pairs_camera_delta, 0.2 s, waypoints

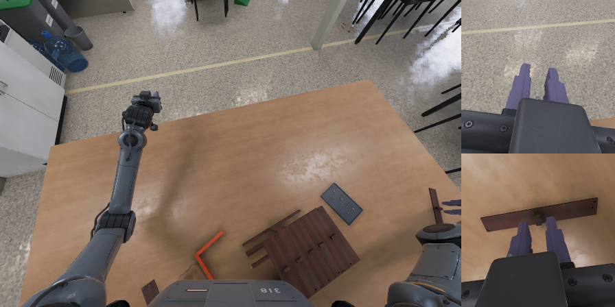R 874 218 612, 0 38 93, -25 90 -36, 22. L -341 -257 677, -14 -66 74, 98 1 20, 22. Base. Head 0 68. Camera 695, 0 -38 -93

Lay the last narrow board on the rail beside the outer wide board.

R: position x=+1 y=+7 z=+14 rotation rx=+0.0 ry=+0.1 rz=+0.0 | L: position x=+0 y=+0 z=+0
